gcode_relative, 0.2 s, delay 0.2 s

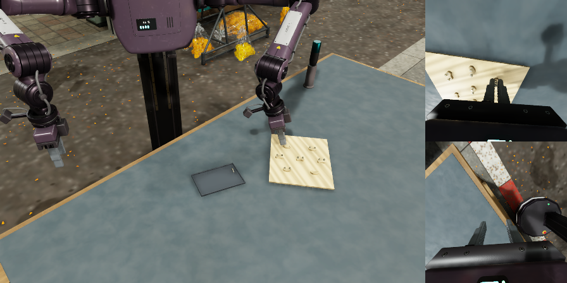R 504 -331 156, 0 0 -100, -100 0 0, 44. L 455 364 38, 13 29 -95, -94 34 -2, 6. Base. Camera 1271 -79 772, -75 18 -64, 24 97 -1

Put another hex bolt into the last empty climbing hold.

T2 G91 G1 X0.5 Y0.0 Z-0.8 A0.0 B0.0 C0.0 S0.0
